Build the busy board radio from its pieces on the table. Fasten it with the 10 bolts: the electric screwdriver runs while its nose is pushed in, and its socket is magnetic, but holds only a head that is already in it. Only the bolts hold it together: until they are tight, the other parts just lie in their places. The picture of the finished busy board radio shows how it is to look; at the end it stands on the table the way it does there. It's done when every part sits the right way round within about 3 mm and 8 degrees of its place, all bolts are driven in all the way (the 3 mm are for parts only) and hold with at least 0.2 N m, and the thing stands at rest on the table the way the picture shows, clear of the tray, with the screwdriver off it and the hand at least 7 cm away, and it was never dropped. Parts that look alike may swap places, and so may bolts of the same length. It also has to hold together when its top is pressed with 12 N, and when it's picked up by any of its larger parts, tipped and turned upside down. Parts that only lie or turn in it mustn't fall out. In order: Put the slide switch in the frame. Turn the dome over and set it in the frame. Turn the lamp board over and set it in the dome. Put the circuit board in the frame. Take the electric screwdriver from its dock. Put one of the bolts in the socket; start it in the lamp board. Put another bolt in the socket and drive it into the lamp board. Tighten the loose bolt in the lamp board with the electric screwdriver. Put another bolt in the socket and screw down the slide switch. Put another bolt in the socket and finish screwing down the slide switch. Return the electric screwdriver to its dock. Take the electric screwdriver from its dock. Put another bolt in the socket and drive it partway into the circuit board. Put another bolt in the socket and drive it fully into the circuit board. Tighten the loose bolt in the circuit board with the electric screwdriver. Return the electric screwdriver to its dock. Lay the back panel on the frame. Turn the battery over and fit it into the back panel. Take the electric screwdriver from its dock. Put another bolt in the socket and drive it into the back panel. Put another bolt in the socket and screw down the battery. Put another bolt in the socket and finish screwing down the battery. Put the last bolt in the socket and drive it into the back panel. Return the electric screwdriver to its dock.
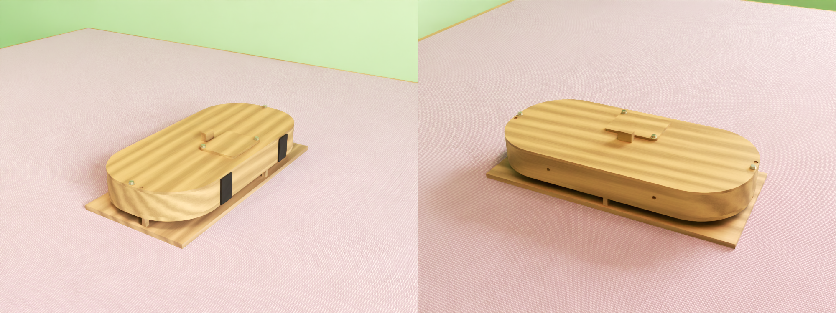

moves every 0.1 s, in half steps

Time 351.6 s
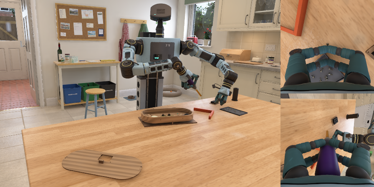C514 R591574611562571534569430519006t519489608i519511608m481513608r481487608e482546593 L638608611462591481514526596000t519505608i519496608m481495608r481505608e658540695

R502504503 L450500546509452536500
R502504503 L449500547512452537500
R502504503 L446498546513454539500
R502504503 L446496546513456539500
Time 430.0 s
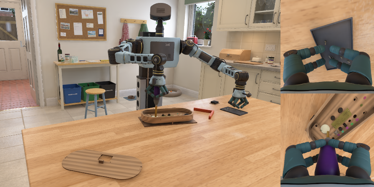C514 R525580546498600500586502449004t519490607i519510607m481512607r481488607e463525589 L668610600502600498406501466009t519512609i519488609m481488609r481512609e652545675

hold
hold
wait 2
R498504501
R498500501
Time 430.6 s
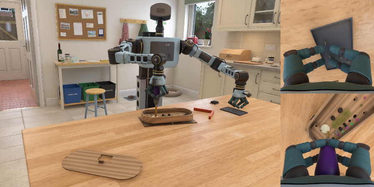C514 R525580546498600500586502449004t519490607i519510607m481512607r481488607e463525589 L668610600502600498406501466009t519512609i519488609m481488609r481512609e652545675

R487498501500500488500r500514488
R470502501500500472500
R454506500502500458500
R445510501503500452500
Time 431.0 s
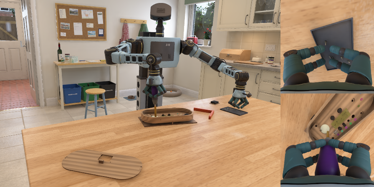C514 R522580546510600500586491449004t519490607i519510607m481512607r481488607e456526592 L668610600501600498406501466009t519512609i519488609m481488609r481512609e652545675

R444512499504500450500
R446518498505500451500
R451520498505500451500i500488490
R452524497505500451500m500486489
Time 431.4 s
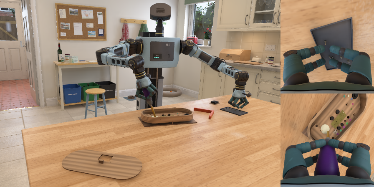C514 R514582546534594502581471449004t519490607i519510607m481512607r481488607e442528601 L667610600502600498406501466009t519512609i519488609m481488609r481512609e652545675

R462518498502500462500
R475508500
R487496501500500491500
R492488502
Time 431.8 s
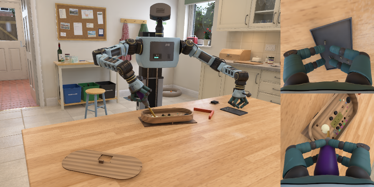C514 R509584545553585503574456449004t519490607i519510607m481512607r481488607e437529605 L667610600502600498406501466009t519512609i519488609m481488609r481512609e652545675

R493486504
hold
hold
hold
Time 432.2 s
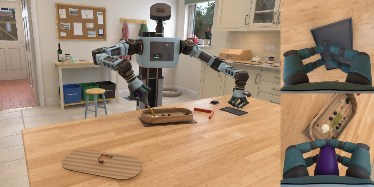C514 R508583545553585503573456448004t519490607i519510607m481512607r481488607e436528606 L667610600502600498406501466009t519512609i519488609m481488609r481512609e652545676

hold
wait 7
R499494503501500502500
R501492502500500504500
R506484503499500510500
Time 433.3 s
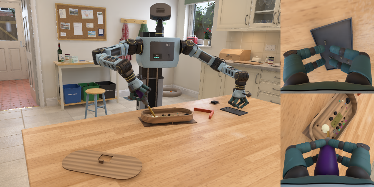C514 R508583545553585504574457448004t519490607i519510607m481512607r481488607e436528606 L667610600502600498406501466009t519512609i519488609m481488609r481512609e652545675

R516474505498500517500
R528462505498500529500
R542452506497500540500m500486490
R554448506497500548500
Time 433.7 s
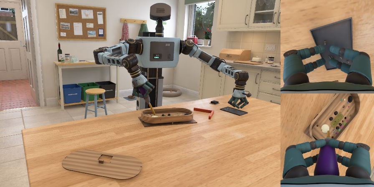C514 R511578546539592503579468449004t519490607i519510607m481512607r481489607e440527602 L667610600502600498406501466009t519512609i519488609m481488609r481512609e652545675

R561446507495500553500i500489491e588474437
R560452505496500550500
R555458504496500546500
R543470503496500537500
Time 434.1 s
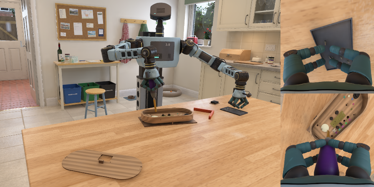C514 R521570546511599501586491449004t519490607i519510607m481512607r481489607e455523592 L668610600502600498406501466009t519512609i519488609m481488609r481512609e652545675

R530478504497500527500
R518486504498500517500
hold
hold
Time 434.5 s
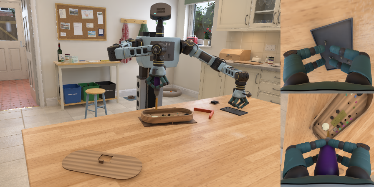C514 R525567546498600500586501449004t519490607i519510607m481512607r481489607e463521589 L668610600502600498406501466009t519512609i519488609m481488609r481512609e652545675

hold
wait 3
R495496507
R492496514
R487498519503500501500
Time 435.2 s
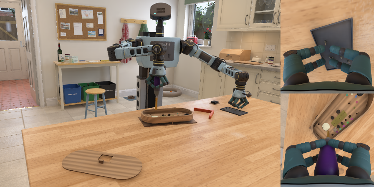C514 R525567547498600500586501449004t519490607i519510607m481512607r481489607e462521589 L668610600502600498406501466009t519512609i519488609m481488609r481512609e652545675

R485504522505502502500
R486514519
R488524516
R491530509
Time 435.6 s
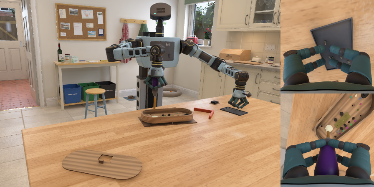C514 R523569550498600502586503448004t519490607i519510607m481512607r481489607e460522590 L668610600502600498406501466009t519512609i519488609m481488609r481512609e652545675

R494530506
R496524505
R497516504
R497508504
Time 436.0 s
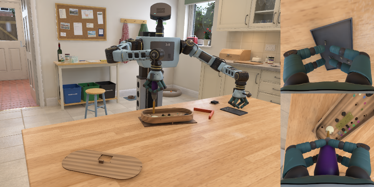C514 R522574551497600502586503448004t519490607i519510607m481512607r481489607e459524590 L667610600502600498406501466009t519512609i519488609m481488609r481512609e652545675

hold
hold
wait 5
R497498502
R495500503
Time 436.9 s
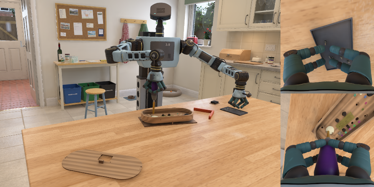C514 R522575551497600502586503448004t519490607i519510607m481512607r481489607e459524590 L668610600502600498406501466009t519512609i519488609m481488609r481512609e652545675

R490502503
R487506505
R487510505
R489510504
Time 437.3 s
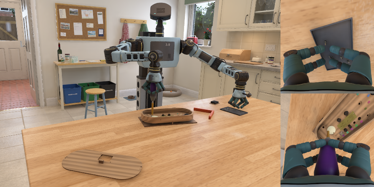C514 R520577551497600502586503448004t519490607i519510607m481512607r481489607e457525591 L667610600502600498406501466009t519512609i519488609m481488609r481512609e652545675

R494508501
R497506502
R499504503
R497502504
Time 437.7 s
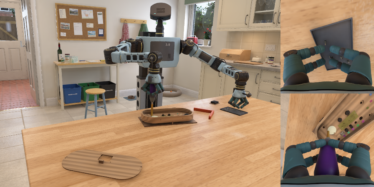C514 R519578551497600502586503448004t519490607i519510607m481512607r481489607e457525591 L668610600502600498406501466009t519512609i519488609m481488609r481512609e652545675

R499500503
R501502502
R502502503i500489492
R500502504
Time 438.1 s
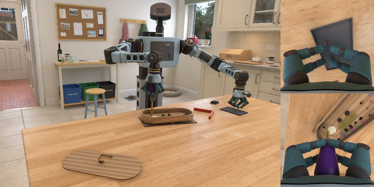C514 R520578551497600502586503448004t519490607i519510607m481512607r481489607e457525591 L668610600502600498406501466009t519512609i519488609m481488609r481512609e652545675

R498502505
R496502505
hold
R497504502
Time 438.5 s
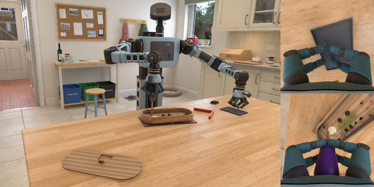C514 R519578552497600502586503448004t519490607i519510607m481512607r481489607e457525592 L668610600502600498406501466009t519512609i519488609m481488609r481512609e652545675

R496502500
R497502499
hold
R500502500
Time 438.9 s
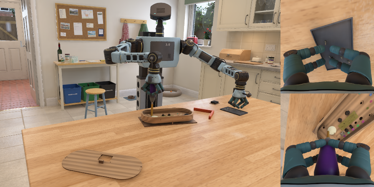C514 R519578551498600502586503448004t519490607i519510607m481512607r481489607e457525592 L668610600502600498406501466009t519512609i519488609m481488609r481512609e652545675

R500502500
R501502502
R499502503
R497502504
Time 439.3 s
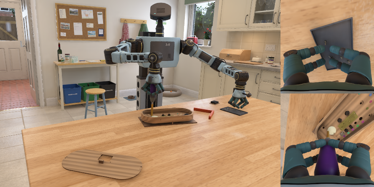C514 R520578551497600502586503448004t519490607i519510607m481512607r481489607e457525591 L668610600502600498406501466009t519512609i519488609m481488609r481512609e652545675

hold
R497504502
Rt500509492
R498506501
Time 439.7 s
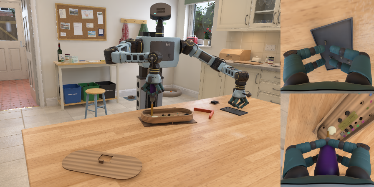C514 R520578552497600502586503448004t519490607i519510607m481512607r481489607e457525591 L668610600502600498406501466009t519512609i519488609m481488609r481512609e652545675

R498506501
R498506501
hold
hold
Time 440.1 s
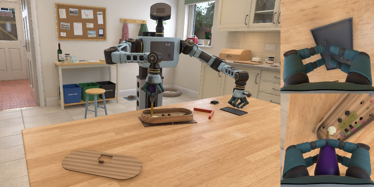C514 R520579551497600502586503448004t519490607i519510607m481512607r481489607e457526591 L668610600502600498406501466009t519512609i519488609m481488609r481512609e652545675

hold
hold
Ri500489491
R497504502
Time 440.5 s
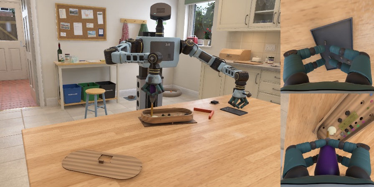C514 R520579551497600502586503448004t519490607i519510607m481512607r481489607e457526591 L668610600502600498406501466009t519512609i519488609m481488609r481512609e652545675

hold
R498506501
hold
hold
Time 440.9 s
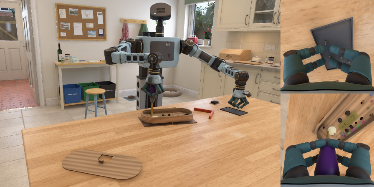C514 R520579551497600502586503448004t519490607i519510607m481512607r481489607e457526591 L668610600502600498406501466009t519512609i519488609m481488609r481512609e652545675

hold
R498506501
hold
Rr500513489
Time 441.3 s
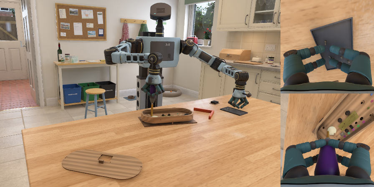C514 R520579551497600502586503448004t519490607i519510607m481512607r481489607e457526591 L668610600502600498406501466009t519512609i519488609m481488609r481512609e652545675

hold
hold
R497506502
hold
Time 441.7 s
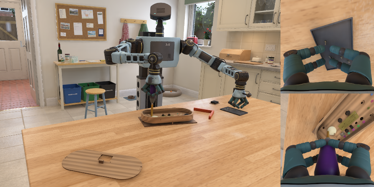C514 R520580551497600502586503448004t519490607i519510607m481512607r481489607e457526591 L668610600502600498406501466009t519512609i519488609m481488609r481512609e652545675

hold
R498506501
hold
hold
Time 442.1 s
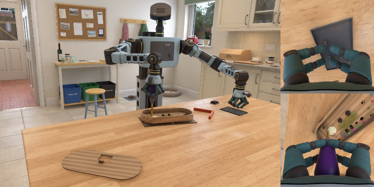C514 R520580551497600502586503448004t519490607i519510607m481512607r481489607e457526592 L668610600502600498406501466009t519512609i519488609m481488609r481512609e652545675

hold
hold
R498506501
hold
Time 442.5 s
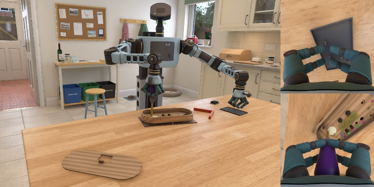C514 R520580551497600502586503448004t519490607i519510607m481512607r481489607e457526591 L668610600502600498406501466009t519512609i519488609m481488609r481512609e652545675

hold
hold
hold
hold
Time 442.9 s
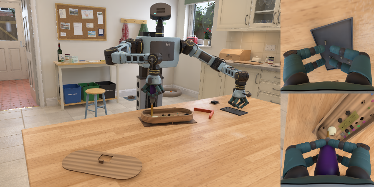C514 R520580551497600502586503448004t519490607i519510607m481512607r481489607e457526591 L668610600502600498406501466009t519512609i519488609m481488609r481512609e652545675

hold
hold
Re516566512
hold
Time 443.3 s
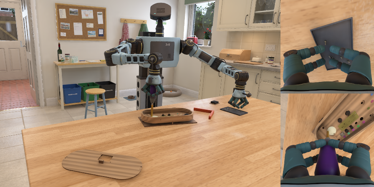C514 R520580551497600502586503449004t519490607i519510607m481512607r481489607e458528592 L668610600502600498406501466009t519512609i519488609m481488609r481512609e652545675

R497508502
L498498501
hold
hold
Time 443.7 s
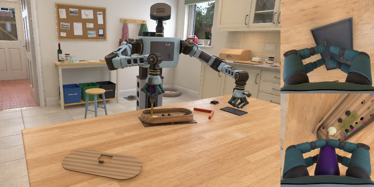C514 R520580551498600502586503448004t519490607i519510607m481512607r481489607e459534593 L668610600502600498406501466009t519512609i519488609m481488609r481512609e652545675

hold
hold
hold
hold
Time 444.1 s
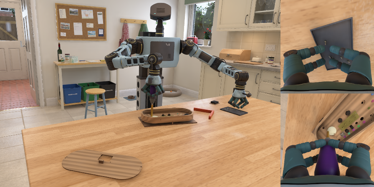C514 R520580551498600502586503449004t519490607i519510607m481512607r481489607e459534593 L668610600502600498406501466009t519512609i519488609m481488609r481512609e652545675

hold
hold
hold
Rr500513490e506518503
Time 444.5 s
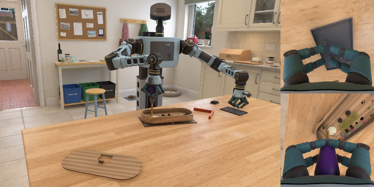C514 R520580551497600502586503449004t519490607i519510607m481512607r481489607e459534593 L667610600502600498406501466009t519512609i519488609m481488609r481512609e652545675

hold
R498502501
R496496500501500497500
R481496499502500483500
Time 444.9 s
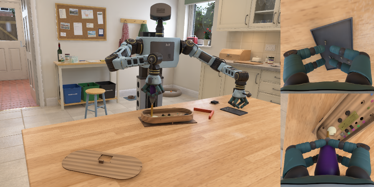C514 R519580551498600502586503449004t519490607i519510607m481512607r481489607e459536593 L668610600502600498406501466009t519512609i519488609m481488609r481512609e652545675

R465500499503500469500
R453506499503500457500
R449510499503500452500
R448514497502500451500
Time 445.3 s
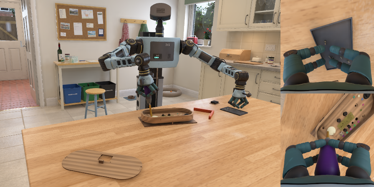C514 R513580551522597504584483449004t519490607i519510607m481512607r481489607e448537599 L667610600502600498406501466009t519512609i519488609m481488609r481512609e652545675

R448518497502500451500
R448522497502500451500
R450524496504500454500t500509493
R461516496502500467500
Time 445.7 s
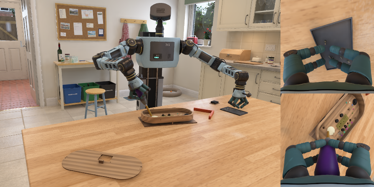C514 R505583550548587506576462448004t519490607i519510607m481511607r481489607e436536609 L667610600502600498406501466009t519512609i519488609m481488609r481512609e652545675

R478508498
R491498500
R496490500
hold
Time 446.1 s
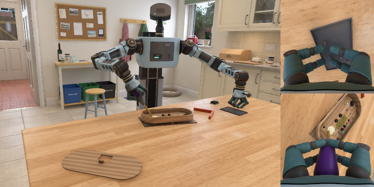C514 R503584550552585506575458448004t519490607i519510606m481511607r481489607e434536611 L667610600502600498406501466009t519512609i519488609m481488609r481512609e652545675

hold
hold
hold
hold
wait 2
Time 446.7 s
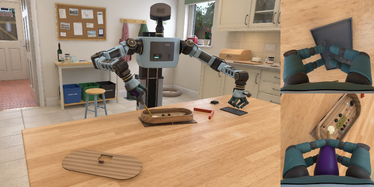C514 R503583550552585506575458448004t519490607i519510606m481511607r481489607e434535611 L667610600502600498406501466009t519512609i519488609m481488609r481512609e652545675

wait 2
R499496503 L499500503
R500492504499502503500 L502506503
R505484504499500507500i501489492 L503514505500502500500
R515474503498500517500 L506524506500504500500
R531462503499500531500 L504530507500506500500
